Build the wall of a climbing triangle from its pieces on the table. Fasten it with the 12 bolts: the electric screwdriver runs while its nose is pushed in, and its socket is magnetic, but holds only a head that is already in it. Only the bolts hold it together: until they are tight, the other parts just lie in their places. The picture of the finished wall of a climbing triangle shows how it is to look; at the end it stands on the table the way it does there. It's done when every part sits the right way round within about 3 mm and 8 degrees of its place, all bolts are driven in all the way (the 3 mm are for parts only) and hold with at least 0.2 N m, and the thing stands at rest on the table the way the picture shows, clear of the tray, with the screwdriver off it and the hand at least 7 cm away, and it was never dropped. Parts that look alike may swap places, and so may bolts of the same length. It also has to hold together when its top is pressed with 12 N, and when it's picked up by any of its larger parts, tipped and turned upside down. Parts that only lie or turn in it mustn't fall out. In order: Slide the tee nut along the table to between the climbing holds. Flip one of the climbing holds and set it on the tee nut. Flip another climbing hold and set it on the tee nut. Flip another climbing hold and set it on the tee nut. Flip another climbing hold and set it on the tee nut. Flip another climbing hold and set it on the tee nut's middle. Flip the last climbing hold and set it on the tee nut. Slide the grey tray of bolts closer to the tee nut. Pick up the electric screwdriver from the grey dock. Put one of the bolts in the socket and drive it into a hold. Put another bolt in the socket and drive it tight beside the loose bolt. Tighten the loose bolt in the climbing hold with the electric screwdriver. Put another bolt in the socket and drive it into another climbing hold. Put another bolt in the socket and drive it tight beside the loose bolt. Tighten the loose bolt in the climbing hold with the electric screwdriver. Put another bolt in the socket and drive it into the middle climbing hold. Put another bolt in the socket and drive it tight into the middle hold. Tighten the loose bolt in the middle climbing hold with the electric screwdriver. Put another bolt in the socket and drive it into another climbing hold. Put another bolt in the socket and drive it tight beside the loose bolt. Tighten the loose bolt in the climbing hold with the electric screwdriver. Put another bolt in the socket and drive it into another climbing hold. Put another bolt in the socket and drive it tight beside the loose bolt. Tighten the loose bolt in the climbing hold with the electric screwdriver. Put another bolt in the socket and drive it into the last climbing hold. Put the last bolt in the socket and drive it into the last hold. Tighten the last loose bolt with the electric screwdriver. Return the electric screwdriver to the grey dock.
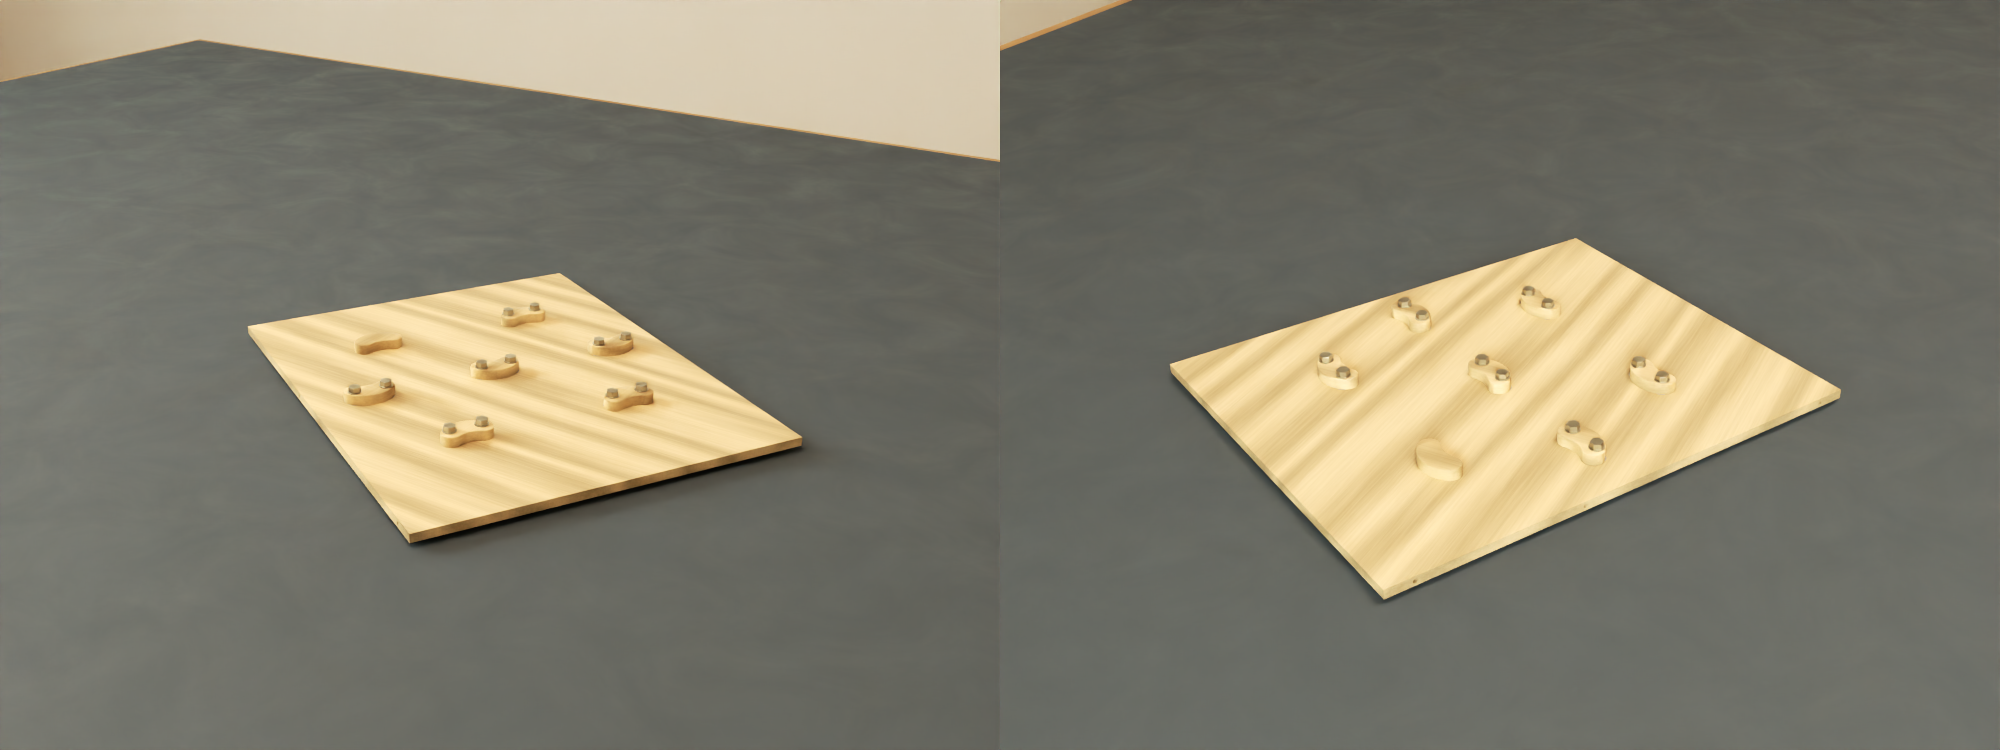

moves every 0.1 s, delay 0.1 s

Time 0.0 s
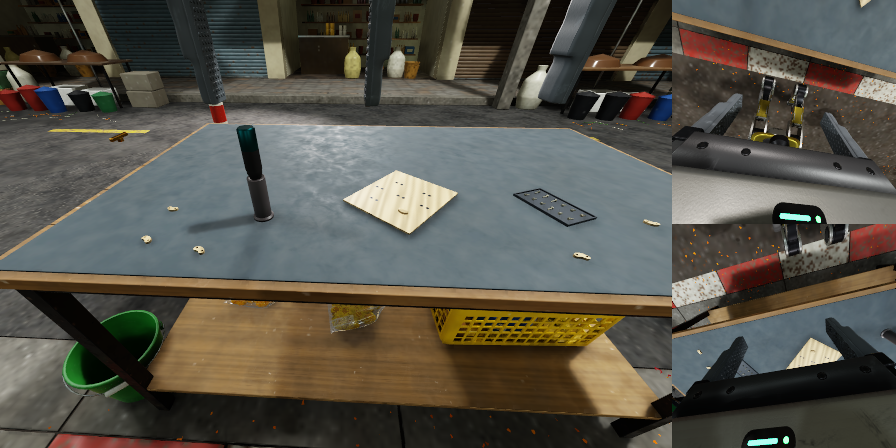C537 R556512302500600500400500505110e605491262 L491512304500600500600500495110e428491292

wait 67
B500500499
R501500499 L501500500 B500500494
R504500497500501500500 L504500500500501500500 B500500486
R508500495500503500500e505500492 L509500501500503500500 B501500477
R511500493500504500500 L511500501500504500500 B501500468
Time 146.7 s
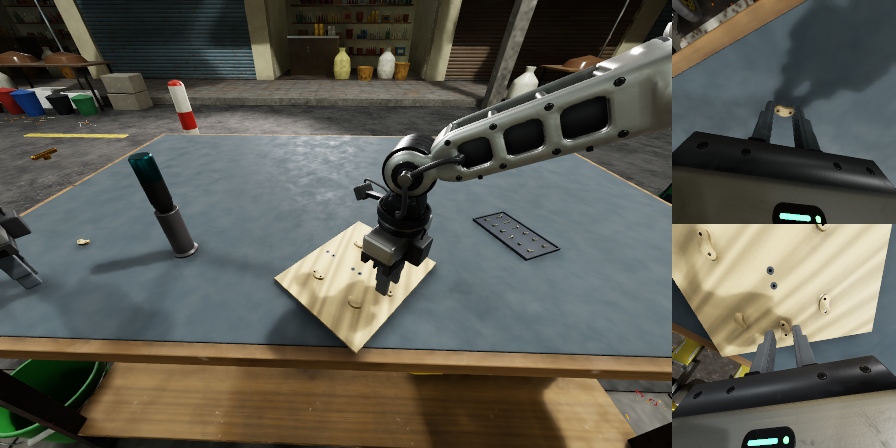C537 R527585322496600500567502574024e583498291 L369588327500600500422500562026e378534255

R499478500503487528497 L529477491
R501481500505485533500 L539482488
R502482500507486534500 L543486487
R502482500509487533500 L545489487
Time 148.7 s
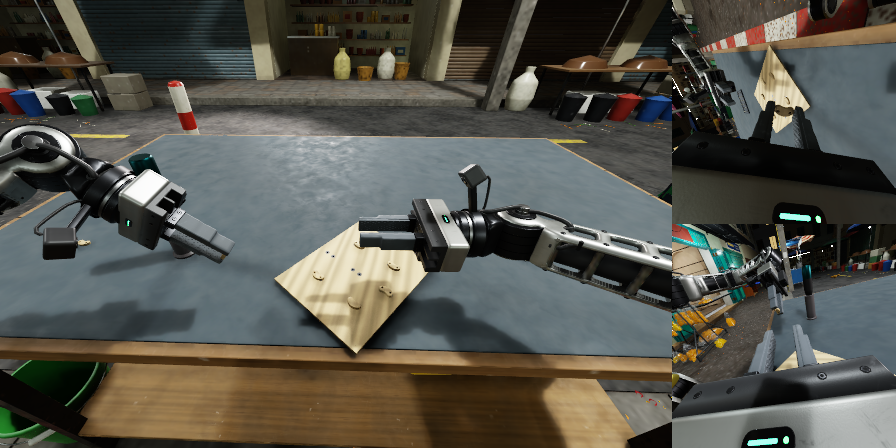C538 R508558323400500503503500600026e615550271 L464564318581559496445579527026e376536262

L547490513487493467500
L546492511487495470500
L545494509489497474500
L542496506492498481500
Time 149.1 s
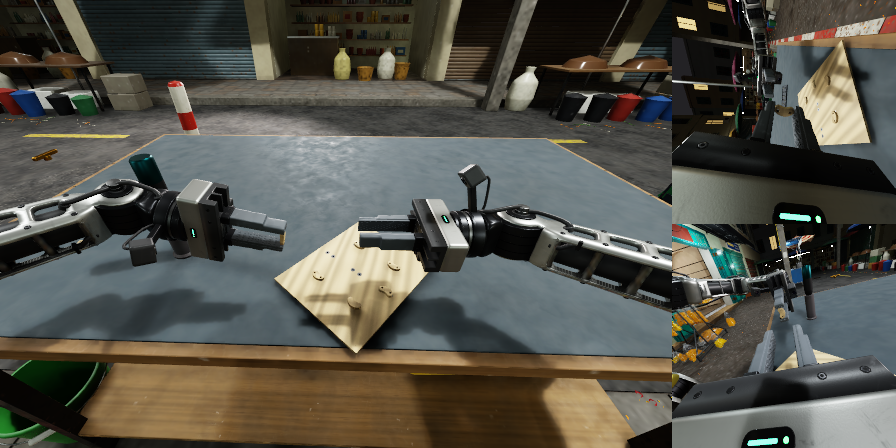C538 R508558323400500503503500600026e615550271 L484560322599516495484599507026e380545270

L537497503495498488500e518519519
L533499501498499494500
L531500500
L524500499
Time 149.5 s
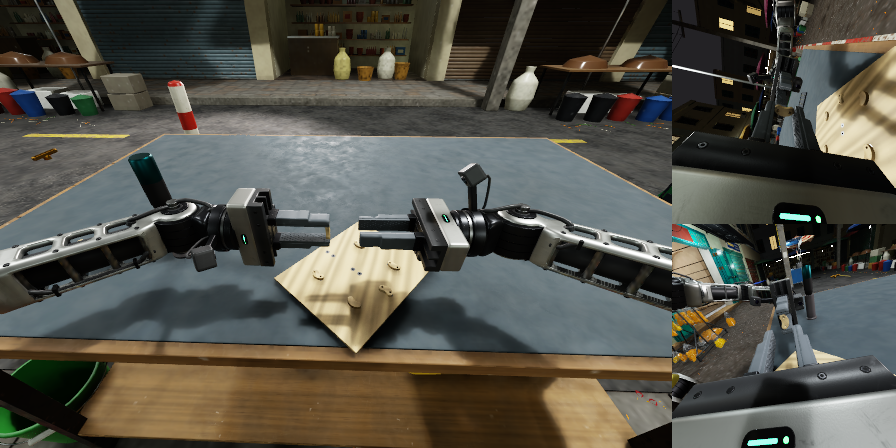C538 R508558323400500503503500600026e615550271 L500558323600500496500600500026e388554278

L516499499500499500500
L508500500
hold
hold
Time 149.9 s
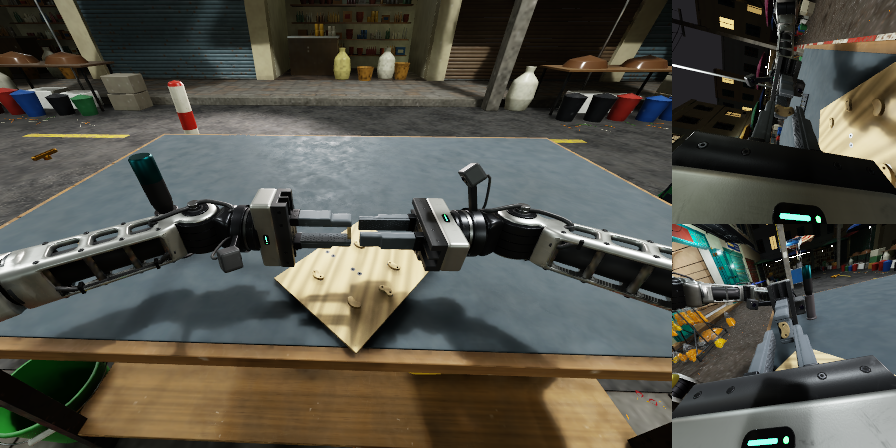C538 R508558323400500503503500600026e615550271 L506558323600500497500600500026e392555283

hold
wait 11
R498500500
R495501501
R493501502
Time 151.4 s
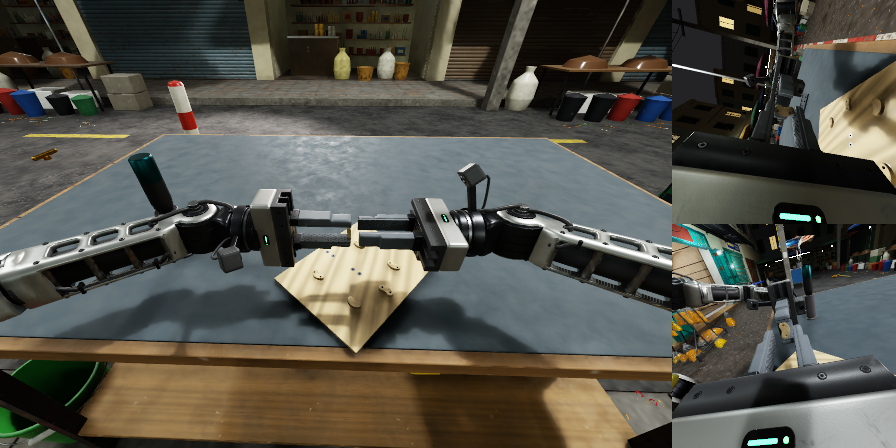C538 R508558323400500502502500600026e615550272 L506558323600500497500600500026e392555283

R492501502
R493501501
R494501500
hold
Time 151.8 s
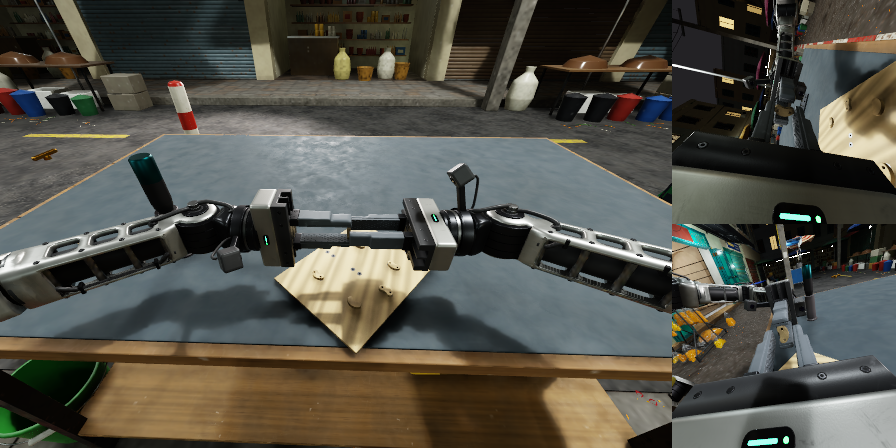C538 R505558323400500502502500600026e613551274 L506558323600500497500600500026e392555283

hold
R500500500500500500474
hold
hold
